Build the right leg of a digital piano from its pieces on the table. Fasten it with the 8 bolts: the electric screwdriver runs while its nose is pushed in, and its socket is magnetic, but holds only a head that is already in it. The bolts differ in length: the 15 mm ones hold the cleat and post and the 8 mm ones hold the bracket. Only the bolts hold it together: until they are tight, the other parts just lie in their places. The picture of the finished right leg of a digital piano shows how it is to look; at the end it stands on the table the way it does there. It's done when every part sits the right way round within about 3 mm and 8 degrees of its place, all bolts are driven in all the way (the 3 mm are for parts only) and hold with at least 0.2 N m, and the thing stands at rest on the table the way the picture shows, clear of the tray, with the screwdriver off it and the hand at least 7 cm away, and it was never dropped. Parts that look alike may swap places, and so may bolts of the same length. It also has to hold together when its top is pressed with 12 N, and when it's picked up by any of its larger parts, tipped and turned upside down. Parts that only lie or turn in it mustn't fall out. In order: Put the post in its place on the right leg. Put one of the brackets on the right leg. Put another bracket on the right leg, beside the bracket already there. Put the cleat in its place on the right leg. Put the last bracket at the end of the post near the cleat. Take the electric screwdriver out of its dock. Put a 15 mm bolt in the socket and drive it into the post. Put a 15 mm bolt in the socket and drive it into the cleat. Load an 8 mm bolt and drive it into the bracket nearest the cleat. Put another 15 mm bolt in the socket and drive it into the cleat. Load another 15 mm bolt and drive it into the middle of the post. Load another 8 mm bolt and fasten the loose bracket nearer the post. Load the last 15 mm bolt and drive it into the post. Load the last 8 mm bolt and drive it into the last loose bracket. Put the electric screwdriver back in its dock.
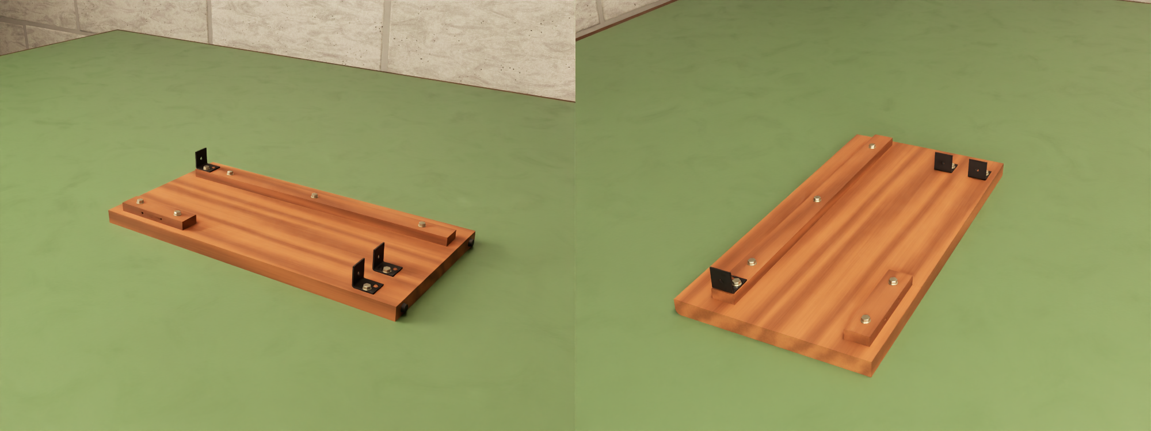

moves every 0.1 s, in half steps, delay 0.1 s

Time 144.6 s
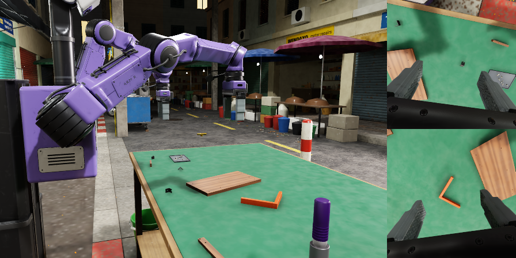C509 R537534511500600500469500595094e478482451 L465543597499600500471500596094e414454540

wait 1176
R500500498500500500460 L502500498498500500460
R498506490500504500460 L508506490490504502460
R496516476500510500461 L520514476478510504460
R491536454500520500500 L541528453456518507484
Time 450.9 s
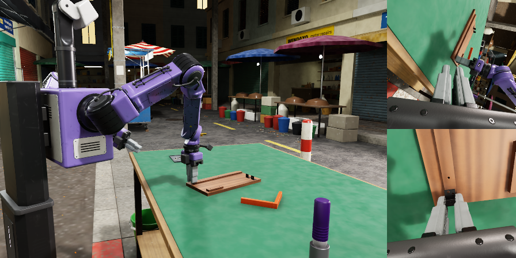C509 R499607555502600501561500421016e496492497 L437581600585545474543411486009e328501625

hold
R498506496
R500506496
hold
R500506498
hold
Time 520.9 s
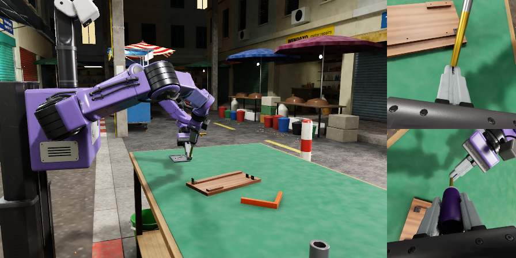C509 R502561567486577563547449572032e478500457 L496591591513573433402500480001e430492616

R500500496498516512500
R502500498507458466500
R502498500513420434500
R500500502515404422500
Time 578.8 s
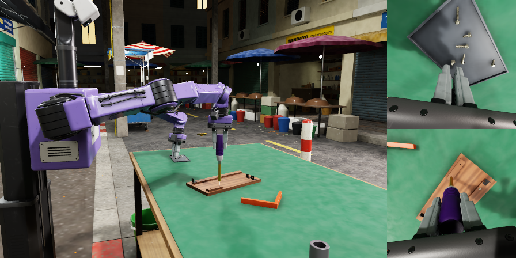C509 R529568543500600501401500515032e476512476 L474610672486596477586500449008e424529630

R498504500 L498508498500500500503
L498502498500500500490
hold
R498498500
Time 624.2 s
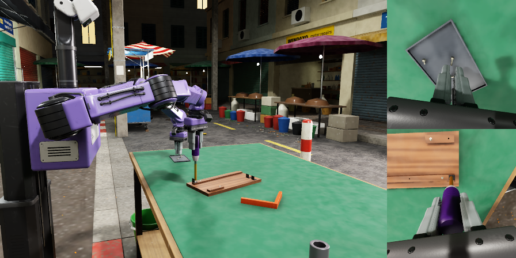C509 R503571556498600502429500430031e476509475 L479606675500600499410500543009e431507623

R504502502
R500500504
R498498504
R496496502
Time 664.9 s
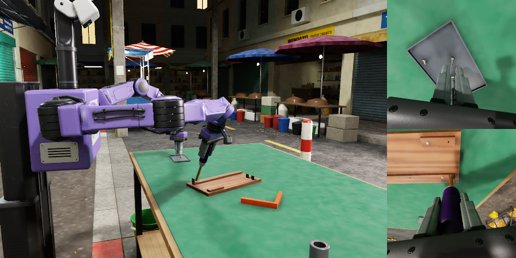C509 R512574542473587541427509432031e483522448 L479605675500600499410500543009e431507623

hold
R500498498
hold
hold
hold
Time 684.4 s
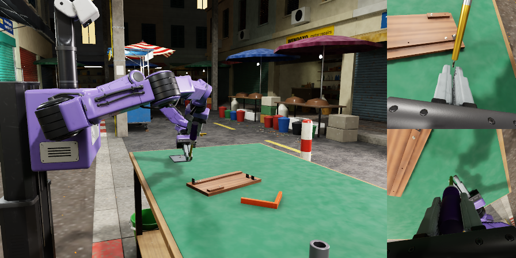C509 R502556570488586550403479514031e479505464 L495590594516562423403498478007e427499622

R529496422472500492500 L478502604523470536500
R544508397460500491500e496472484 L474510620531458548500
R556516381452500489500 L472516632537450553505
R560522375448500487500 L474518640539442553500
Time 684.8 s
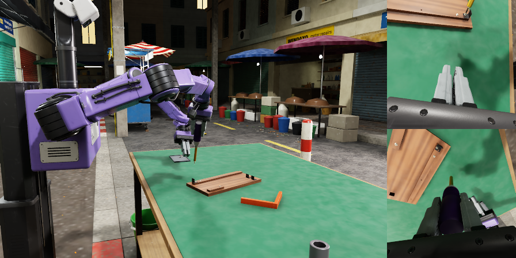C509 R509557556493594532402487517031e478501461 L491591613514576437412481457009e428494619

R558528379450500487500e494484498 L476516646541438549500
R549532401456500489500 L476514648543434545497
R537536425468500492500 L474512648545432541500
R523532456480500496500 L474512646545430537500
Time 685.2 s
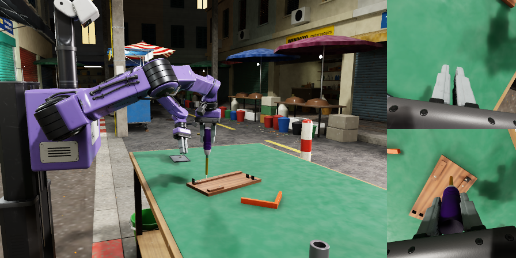C509 R517562538499600507402498519031e477499461 L487594637510591460440473424009e432493615

R512526478490500498500 L472514644546430531500
L472518642546430527500
L472520638544434521500
L474524632538444513500
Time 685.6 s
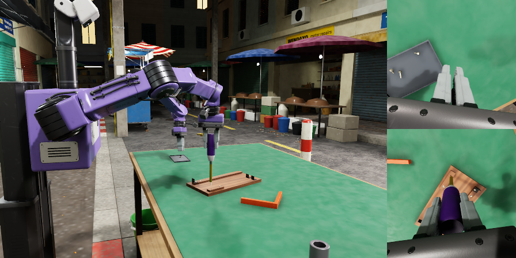C509 R519565536500600503402500519031e477500461 L483597660504599487479488403009e437498612

L476528620528458508500
L479534598518476504500
L483536576510488502500
L487534546
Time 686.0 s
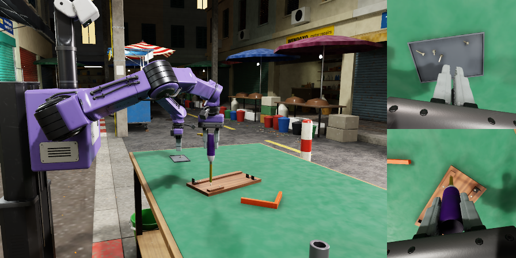C509 R519566536500600503402500519031e477500461 L479602678501600500498500400009e438508616

R500498500 L492528524
L496518510
hold
hold
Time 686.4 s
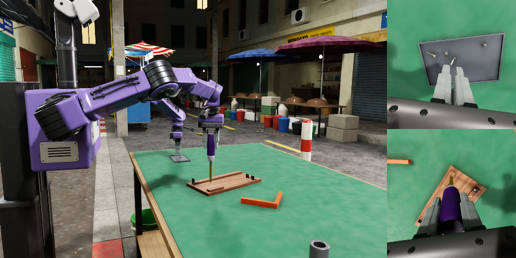C509 R519566536500600503402500519031e477500461 L478606681501600500498501400009e438513618

L498500500
hold
hold
hold
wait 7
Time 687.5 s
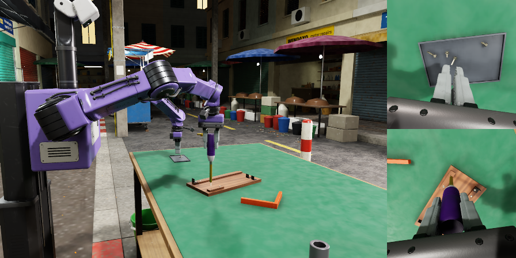C509 R519566536500600503402500519031e477500461 L478606681501600501498501400009e438512618

hold
hold
hold
hold
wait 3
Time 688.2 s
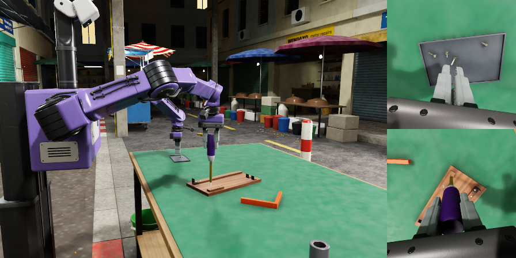C509 R519566536500600503402500519031e477500461 L478606681501600501498501400009e438512618

hold
hold
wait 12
R500504500 L500502500
R500512498 L500506500
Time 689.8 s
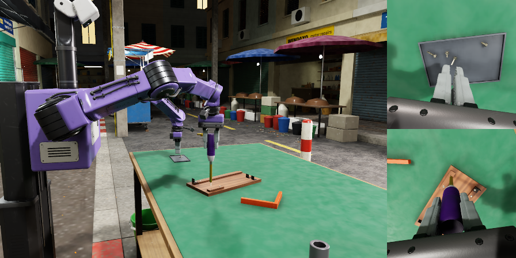C509 R519566536500600503402500519031e477500461 L478606681501600501498501400009e438513618

R500518498 L500514498
R500516498 L500526498498500500500
R500510500 L502530498
R502506502 L502530498
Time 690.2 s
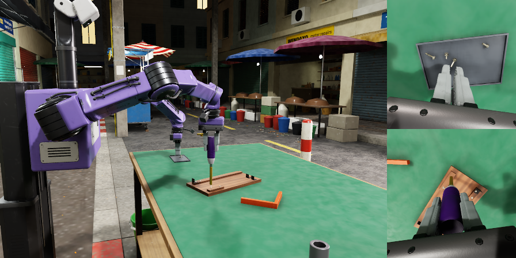C509 R519568535500600503402500519031e478501461 L478608681501600500498500400009e438514618

L500524498
R500502502 L500516498
R498500500 L500510498500500500503
R496500498 L502504498500500500503
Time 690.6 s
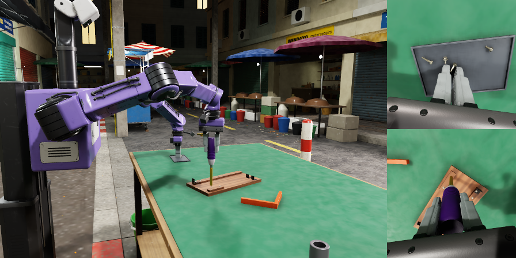C509 R519569536500600503402500519031e478501462 L479612681501600500498500400012e438518619

R498498498 L500502500500500500488
R500498496
R502498498
R502498502
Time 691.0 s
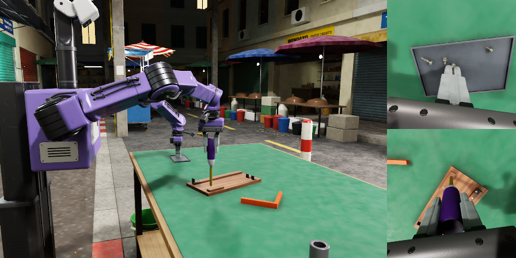C509 R519569535500600503402500519031e478501461 L479612681501600500498500400001e438518619

hold
R498500506
R496500502
R496500498
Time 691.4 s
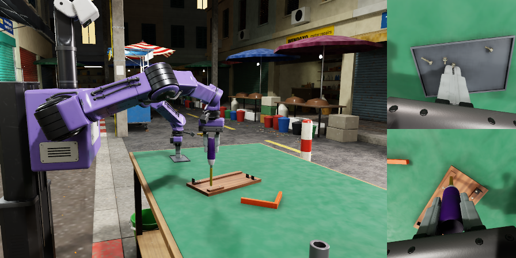C509 R519570536500600502402500519031e478502462 L479612681501600500498500400001e438518619

R500498496
R504498498
Re504508502
R502500504 L500502500
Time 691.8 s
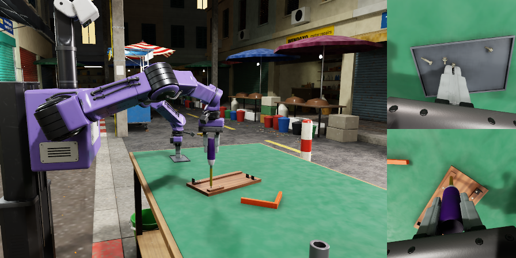C509 R519570536500600503402500519031e478502462 L479612681501600500498500400002e438518619

hold
R498500502
R498500500
hold
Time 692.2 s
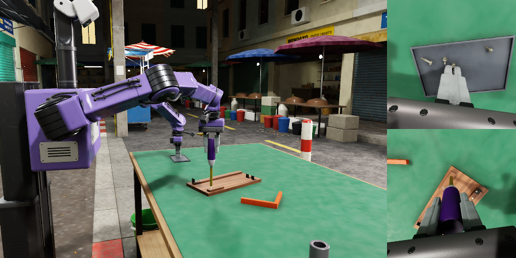C509 R519570536500600502402500519031e478502462 L479612681501600500498500400002e438518619

hold
hold
hold
hold
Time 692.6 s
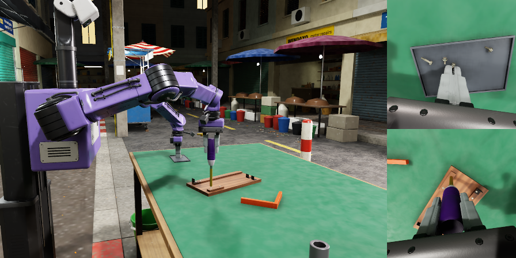C509 R519570536500600503402500519031e478502462 L479612681501600500498500400002e438518619

hold
hold
hold
hold
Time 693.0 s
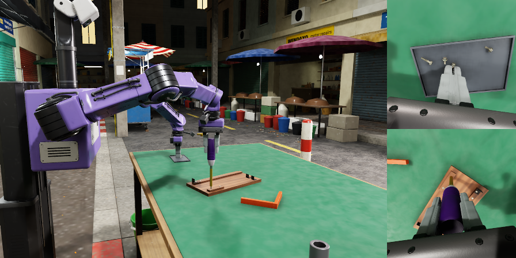C509 R519570536500600503402500519031e478502462 L479612681501600500498500400002e438518619

hold
hold
hold
hold
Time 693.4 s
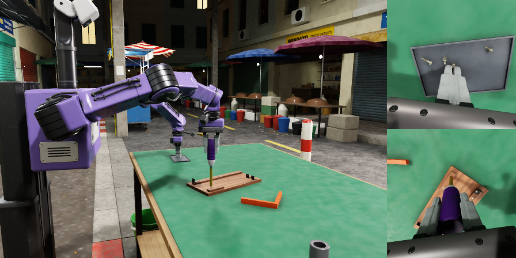C509 R519570536500600503402500519031e478502462 L479612681501600500498500400002e438518619

hold
hold
R500502500 L500498500
R500504500 L500490500
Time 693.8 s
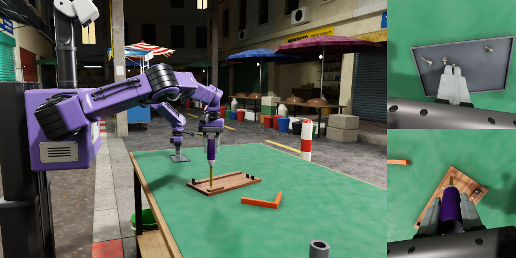C509 R519570536500600503402500519031e478502462 L479612681501600500498500400002e438518619

R500508502 L500474496
R500510502 L500454490
R500510502 L502440476
R498508500 L505436454498502500500
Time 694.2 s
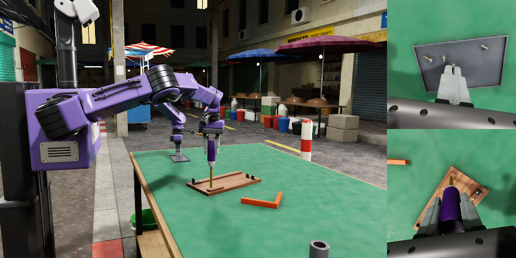C509 R519571536500600502402500519031e478503462 L479607679501600500498500400002e438512618

R498508498 L513442426494510498500
R500510496 L522454400486522496500
L526466380480538494500
R502508498 L528478366472552490500
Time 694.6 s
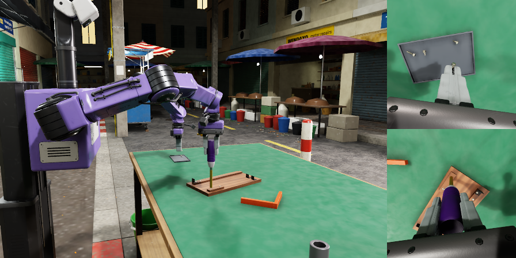C509 R519572536500600503402500519031e478503462 L482598665503600494488495401002e438499611

R502508500 L526486358466562487500
L526488354464568483500e480462496
L526488354462568477500
L528486354464568473500
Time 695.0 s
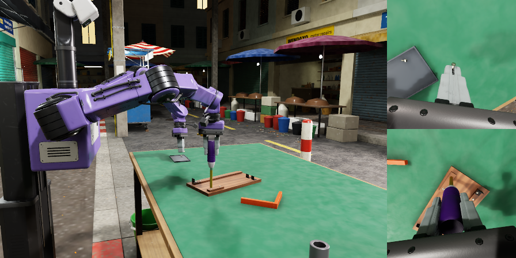C509 R519572536500600502402500519031e478503462 L486596642506597475453481414002e435491610

L528486356464566469500
L528486360465564465500
L528486364465562463500
L528486364465562459500
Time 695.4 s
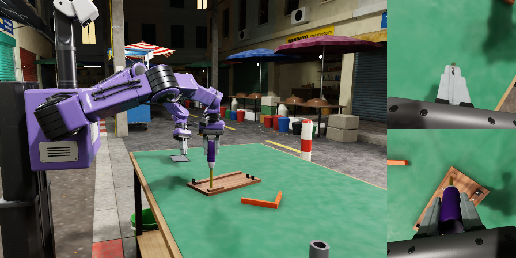C509 R519572536500600503402500519031e478503462 L490593619511588454422479442002e431489612

L528486366467558456500
R500508498 L526486374469552456500
L524488394473542460500
L519490422480532468500
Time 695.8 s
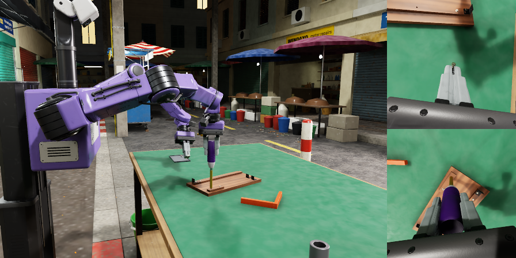C509 R519572536500600503402500519031e478503462 L494591600513577438406490469002e429491616

R500508500 L513496450488520478500
L508498474
hold
hold
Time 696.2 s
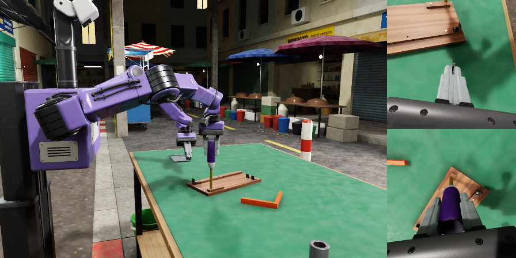C509 R519573536500600503402500519031e478503462 L496591592514571431402500480002e429494618

R500508500
hold
hold
hold
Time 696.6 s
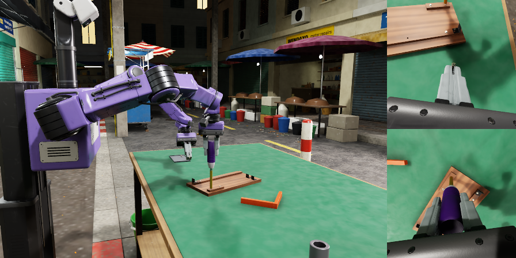C509 R519573536500600503402500519031e478503462 L496590592514571431402500480002e429494618

R502506500
hold
R502508500
R500508500
